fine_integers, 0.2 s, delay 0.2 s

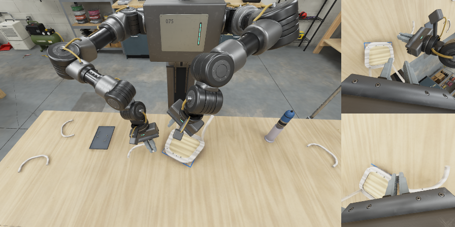R 569 -123 102, 24 29 -93, 19 -95 -25, 7. L 564 -27 255, -24 -36 -90, -55 -72 43, 30. Base. Camera 910 -15 713, -67 -5 -74, -5 100 -2
56914,-12288,10232,-28295,-2322,-3870,733,56387,-2664,25500,25626,-8563,-1605,2960,0,0,0

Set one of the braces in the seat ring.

52620,-6445,17187,-24232,-7519,-8890,0,56193,-3457,24588,25629,-8557,-1616,2960,-5,-2,2
